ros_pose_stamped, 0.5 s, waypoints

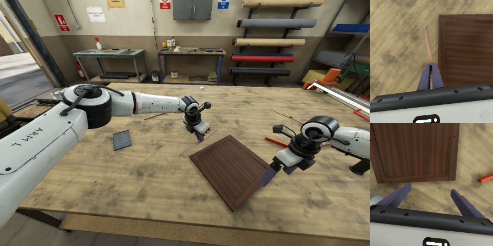R 478 -295 834, 0 0 -100, 54 -84 0, 128. L 632 25 833, 28 -22 -94, -60 -80 1, 7. Base. Camera 155 17 1317, 77 15 -62, 20 -98 0
right_pose: {position: {x: 0.4779, y: -0.2952, z: 0.8343}, orientation: {x: -0.960, y: -0.280, z: 0.001, w: 0.000}}
right_gripper: {position: 0.1280}
left_pose: {position: {x: 0.6318, y: 0.0250, z: 0.8333}, orientation: {x: 0.933, y: -0.313, z: 0.169, w: 0.061}}
left_gripper: {position: 0.0066}
base: {forward: 0.0000, left: 0.0000, turn_left: 0.000}

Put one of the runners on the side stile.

right_pose: {position: {x: 0.4694, y: -0.3079, z: 0.8346}, orientation: {x: -0.963, y: -0.271, z: -0.001, w: 0.001}}
left_pose: {position: {x: 0.6316, y: 0.0086, z: 0.8345}, orientation: {x: 0.928, y: -0.325, z: 0.172, w: 0.064}}
left_gripper: {position: 0.0000}
base: {forward: 0.0003, left: -0.0002, turn_left: -0.216}
